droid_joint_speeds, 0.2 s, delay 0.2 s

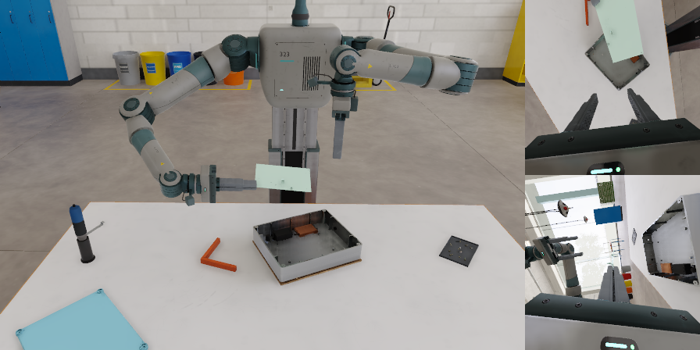R joints 46 58 -77 93 -16 59 -8, 494 -166 287, -10 99 -7, -29 -10 -95, 1. L joints 90 29 -80 114 94 -99 -14, 525 90 428, 0 0 -100, -99 17 0, 71. Torso joints 871. Base. Camera 1604 -110 896, -89 -2 -46, -2 100 -1

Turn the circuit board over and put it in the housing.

[-0.21, -0.31, 0.16, 0.10, -0.03, -0.54, -0.38, 0.98, 0.00, -0.15, -0.03, -0.09, -0.02, 0.02, 0.06, 0.45, -0.008, 0.000, 0.000, 0.00]
